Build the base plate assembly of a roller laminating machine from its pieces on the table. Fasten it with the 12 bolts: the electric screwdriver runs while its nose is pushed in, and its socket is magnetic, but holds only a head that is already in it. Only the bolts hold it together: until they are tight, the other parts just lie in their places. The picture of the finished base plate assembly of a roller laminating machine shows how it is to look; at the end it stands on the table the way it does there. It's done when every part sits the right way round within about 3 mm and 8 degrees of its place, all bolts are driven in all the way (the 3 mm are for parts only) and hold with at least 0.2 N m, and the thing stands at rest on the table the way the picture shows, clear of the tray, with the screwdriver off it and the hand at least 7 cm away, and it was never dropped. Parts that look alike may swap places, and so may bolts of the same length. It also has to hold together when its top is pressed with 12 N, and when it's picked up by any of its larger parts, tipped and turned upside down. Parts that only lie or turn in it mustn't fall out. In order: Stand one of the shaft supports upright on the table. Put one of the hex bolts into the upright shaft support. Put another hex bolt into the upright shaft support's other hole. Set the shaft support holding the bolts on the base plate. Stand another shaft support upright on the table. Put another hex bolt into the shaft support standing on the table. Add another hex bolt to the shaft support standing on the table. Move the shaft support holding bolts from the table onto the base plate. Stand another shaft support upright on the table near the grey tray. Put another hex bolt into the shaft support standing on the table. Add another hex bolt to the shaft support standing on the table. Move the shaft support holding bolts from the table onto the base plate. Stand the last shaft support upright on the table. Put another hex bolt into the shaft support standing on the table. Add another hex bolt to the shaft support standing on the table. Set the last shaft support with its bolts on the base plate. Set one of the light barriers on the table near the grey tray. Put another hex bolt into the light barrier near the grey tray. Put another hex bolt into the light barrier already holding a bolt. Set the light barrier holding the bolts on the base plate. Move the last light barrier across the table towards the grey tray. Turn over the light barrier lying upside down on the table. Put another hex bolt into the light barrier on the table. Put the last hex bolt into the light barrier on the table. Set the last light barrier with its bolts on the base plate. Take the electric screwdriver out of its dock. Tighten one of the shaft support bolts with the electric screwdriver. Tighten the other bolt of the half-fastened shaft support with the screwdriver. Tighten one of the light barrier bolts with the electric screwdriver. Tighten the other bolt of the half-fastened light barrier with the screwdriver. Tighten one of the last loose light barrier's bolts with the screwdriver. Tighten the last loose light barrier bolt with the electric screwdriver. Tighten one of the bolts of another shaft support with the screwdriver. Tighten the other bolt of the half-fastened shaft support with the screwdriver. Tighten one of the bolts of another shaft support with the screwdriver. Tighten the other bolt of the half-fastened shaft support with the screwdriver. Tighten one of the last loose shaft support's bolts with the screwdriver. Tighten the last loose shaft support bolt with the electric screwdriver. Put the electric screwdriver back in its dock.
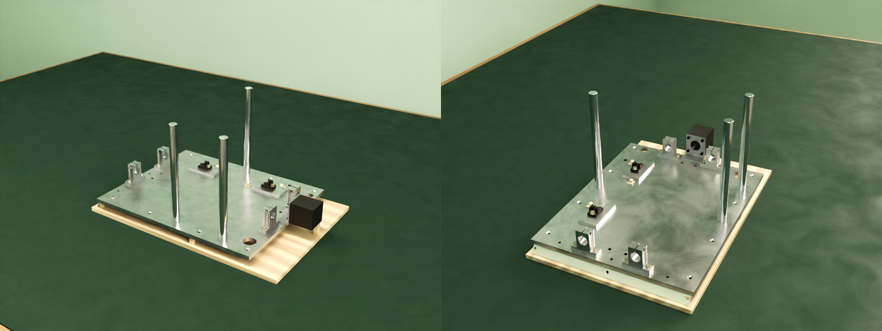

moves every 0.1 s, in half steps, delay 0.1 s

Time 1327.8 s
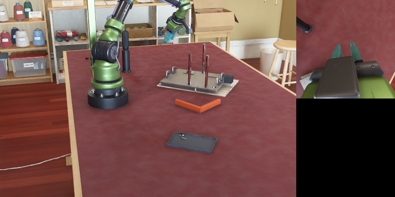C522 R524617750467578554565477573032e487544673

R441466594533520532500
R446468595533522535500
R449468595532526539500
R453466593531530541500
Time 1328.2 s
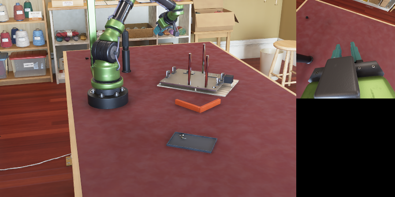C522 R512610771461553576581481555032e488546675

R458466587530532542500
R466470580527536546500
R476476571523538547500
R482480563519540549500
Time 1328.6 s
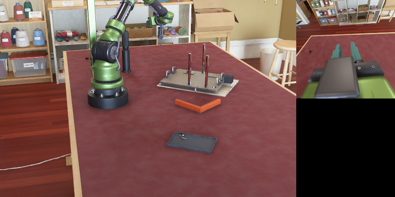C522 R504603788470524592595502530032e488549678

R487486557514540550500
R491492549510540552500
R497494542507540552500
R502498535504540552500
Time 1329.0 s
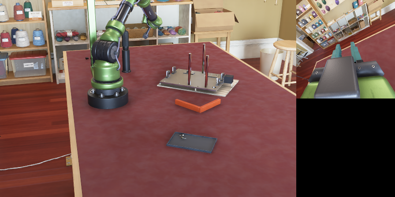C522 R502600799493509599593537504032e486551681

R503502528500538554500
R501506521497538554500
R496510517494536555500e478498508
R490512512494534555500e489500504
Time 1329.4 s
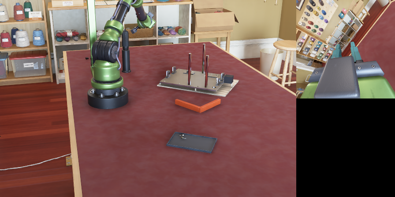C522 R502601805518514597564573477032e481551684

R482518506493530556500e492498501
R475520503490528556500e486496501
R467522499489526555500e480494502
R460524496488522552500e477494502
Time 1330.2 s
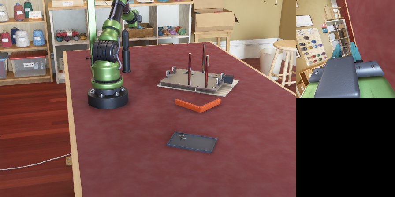C522 R483612804524550583485587453032e474550685

R417540484484512554500e533516504
R409540482483512556500e535522508
R404540481483510553500
R401542479482508550500
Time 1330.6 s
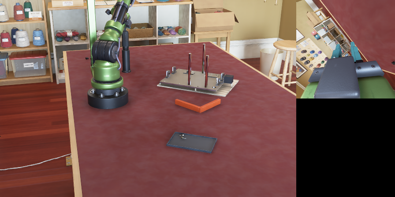C522 R463620800507566575450568446032e479554687

R401542479484508549500
R398540479482508547500
R397542478482506544500
R399544475481506542500
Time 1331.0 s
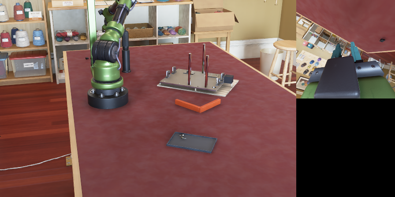C522 R442629795487574566429539442032e479558690

R402550474483506540500
R407554475481508539500e500542526
R415554477482508535500
R427552482484508529500e500546526
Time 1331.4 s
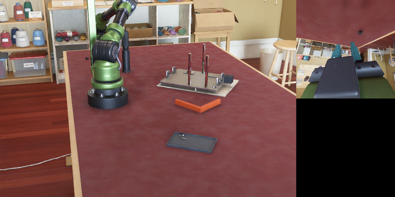C522 R425639790472577558419514443032e478566695

R443542487488506521500
R464530491491504514500
R481516495495502509500
R494508498
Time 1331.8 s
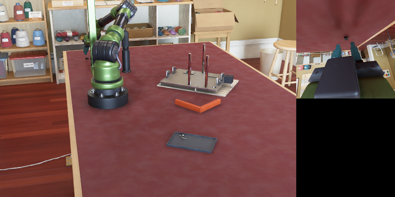C522 R416646788465577554416500445032e477572699

R500502500
R500500500
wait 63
R497502503500500500494e503508503
R496508507
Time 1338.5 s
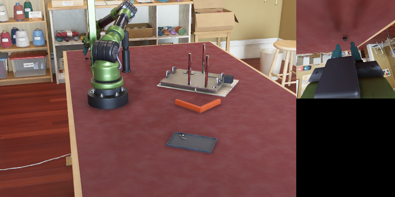C522 R415646788465577554416500445032e478573699

R493516512e500528510
R489524517500500500504e497538516
R488526518e495540516
R490524515e493536512
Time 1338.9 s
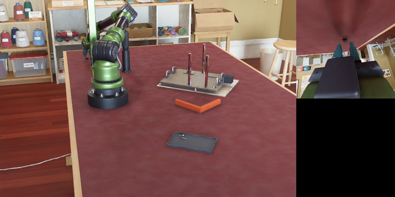C522 R414650791465577553416500445026e477580702

R491518511
R494512508e498522506
R498506506
hold
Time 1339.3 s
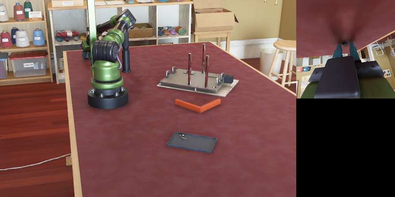C522 R412654793465577553416500445026e476585703

hold
R498500499500500500481
hold
hold
hold
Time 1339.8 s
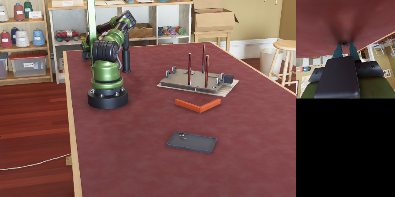C522 R412654794465577554416500445021e476585703

hold
hold
hold
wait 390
R500496500
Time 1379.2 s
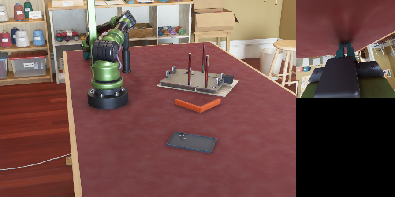C522 R412654794465577554416500445013e476585703

R502486501
R505470497
R509454492
R513438487
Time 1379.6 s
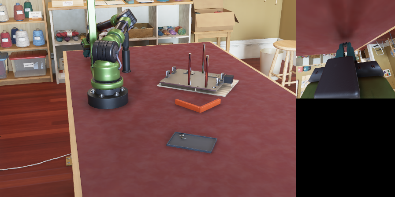C522 R413646792465577554416500445013e478582702

R518428484
R521420478
R525416476
R530412476500502500500
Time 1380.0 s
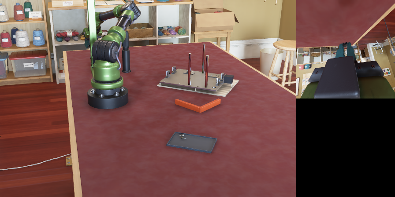C522 R418629788465576554416500446013e483571696

R536414478500504497500
R545418480500510497500
R557424484498516496500
R571434488498522496500e517456460
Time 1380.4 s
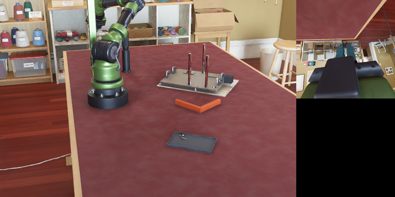C522 R429612784472577557412502453013e488560688

R584442491499528494500
R593454491499532494500
R598462487499536494500
R603470481499538494500
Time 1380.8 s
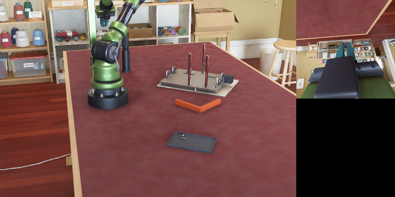C522 R446603782487578561404505473013e490550678

R606472478501538496500
R605476475503538497500
R605478472501538498500
R605480469501538498500
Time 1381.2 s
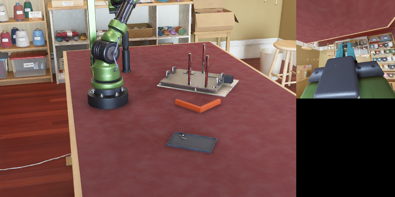C522 R472597776508577563400507504013e490542667

R606484468501540498500
R604488464503540500500
R601490461504538501500
R601492458504538501500e498484465
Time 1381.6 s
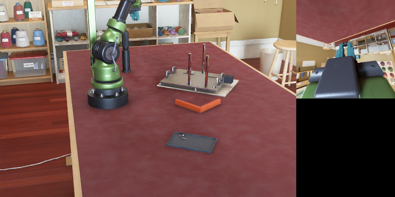C522 R491595769524576561405506529013e489537658

R599492457504538501500
R599496454503538503500
R597498450503538503500
R595500446503538503500
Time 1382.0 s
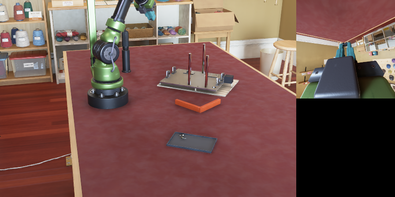C522 R513593759538575554416503555013e488534652

R594502442506538502500
R590504437506538502500
R587506434505538504500
R582506430505538504500
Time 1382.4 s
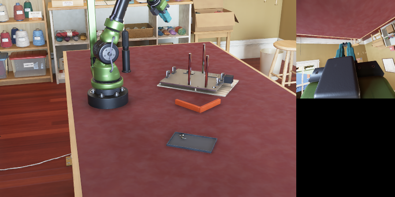C522 R532594746551574545435499576013e486532647

R581508426503536503500
R578510424503536503500
R574512421505536504500
R572514422505536504500
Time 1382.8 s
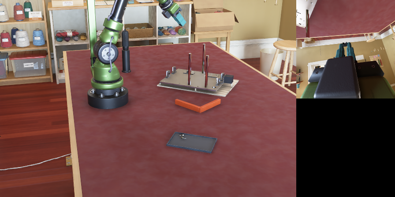C522 R549596730559574532458495590013e485530643

R570516420503536503500
R567516415503536503500
R562516411503534503500
R562516408502534504500
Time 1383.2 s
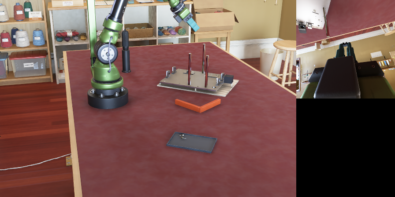C522 R565600709564575516485491599013e485530641

R560516407500534503500
R554518405502534501500
R548520403502534501500
R545522400502534501500
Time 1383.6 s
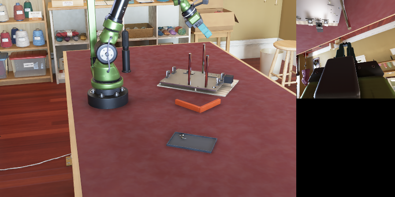C522 R575604692565576503508490599013e487530639

R544524399500534503500
R538524399500534503500e518506484
R532524397500534503500
R524524398500532503500
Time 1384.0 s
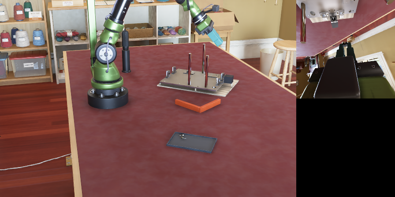C522 R583609670563577487532489594013e490532636

R517526397499532502500
R514526398499532502500
R512528396499532502500
R509530397497532503500
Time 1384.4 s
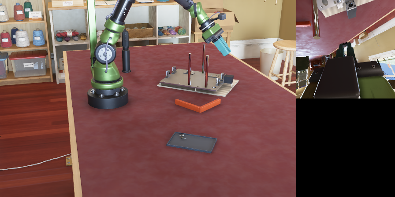C522 R587615645556578471556490582013e493532633

R504534397497532503500
R495534395499532502500
R488534395497530500500
R481536400496530502500
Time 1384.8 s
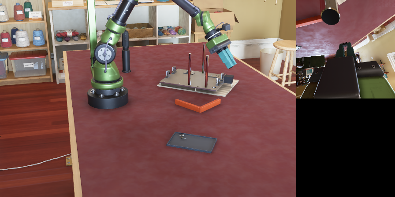C522 R586622625548578459572492569013e496534631

R475540404497532503500
R468540407497532503500e518510481
R464540408495530503500
R458544412495528503500
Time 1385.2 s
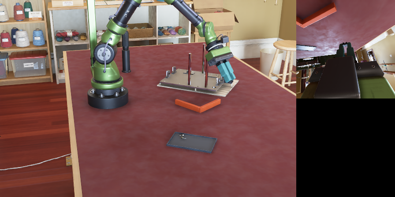C522 R580630605535578448586496551013e500536627

R452548417497528503500
R447552423497528503500
R445556432497528503500
R451556442497524503500
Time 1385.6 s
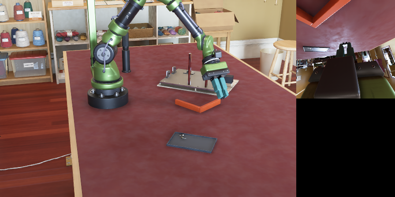C522 R569641588522577440595498532013e504539625

R458554453497520503500
R470546468499514502500
R481538482499508502500
R491526492
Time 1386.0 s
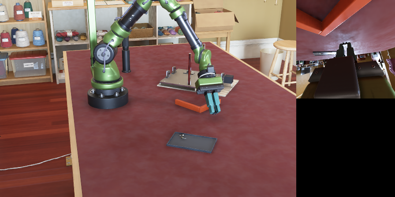C522 R562652581514577437598500522013e510544624

R497514497
hold
hold
R500500500
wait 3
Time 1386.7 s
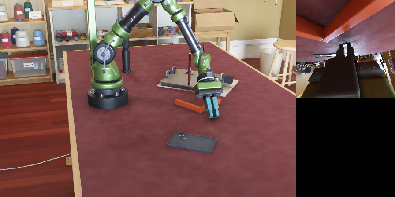C522 R562653580514577437598500522013e511545624

hold
hold
R500500500500500500514
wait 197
R499496502
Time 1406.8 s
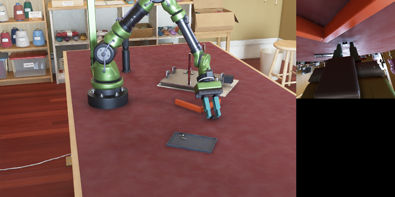C522 R562653581514577437598500522027e511545624

R499492504
R499486507
R499480507500500500506
R498476509504496501500
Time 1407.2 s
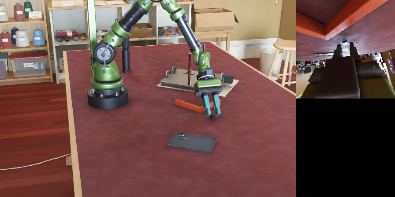C522 R561650582514577437598500522027e509543625

R498474509507490504500
R501480506512482504500
R505486504519472505500
R506494499522462505500
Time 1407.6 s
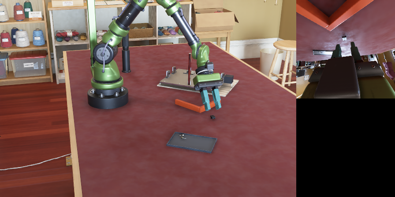C522 R562646583520584449593500538033e502538621

R507498498523454503500
R508500496520448498500
R509498495513444493500
R509498495507442488500
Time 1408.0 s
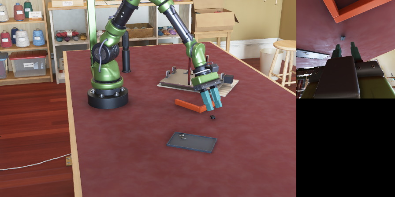C522 R563646582535588469575493566033e495536612

R508500494503442484500
R504500498501446483500
R500500500498452480500
R497500503495454478500
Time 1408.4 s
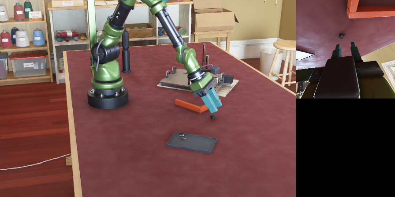C522 R564646582557582489539485591033e492535608

R493498505492450475500
R485500506489446473500
R475504503486448470500
R472504500486454470500
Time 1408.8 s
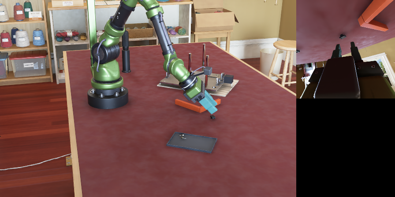C522 R561646583571570505504488599033e493537604

R471504494486462473500e507522459
R474504494488470477500e514522470
R481504495490480484500
R490504497493490489500e510512488
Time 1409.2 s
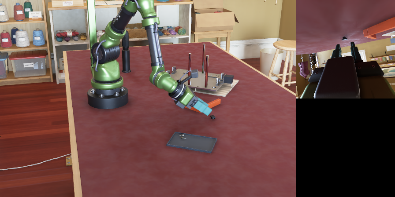C522 R555647582579559517481498598033e495541597

R497502497
hold
hold
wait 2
R500500500500498500500
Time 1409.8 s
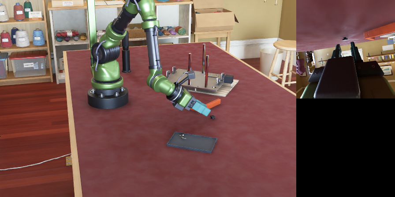C522 R555648581580557517479500598033e496542597

hold
R500500500
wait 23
R502500501
R506504502
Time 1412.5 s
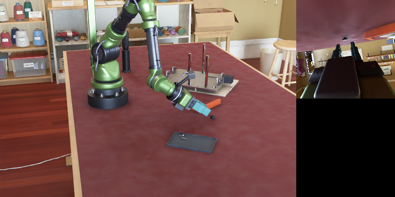C522 R555648581580557518478500598033e496542597

R513510503
R522516505
R527518504
R526516503
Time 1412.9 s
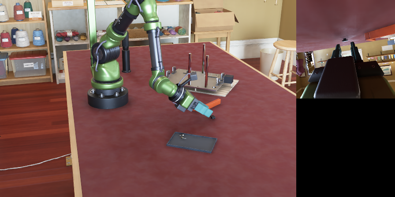C522 R559650582580557518478500598033e499545596

R520514504
R514510501
R509508502
R504504501
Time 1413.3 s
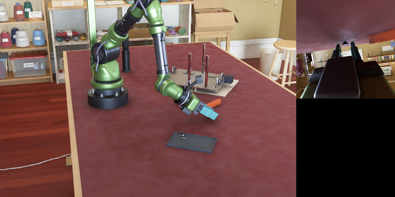C522 R562653583580557518478500598033e502547596

hold
R500500500500500500477
hold
hold
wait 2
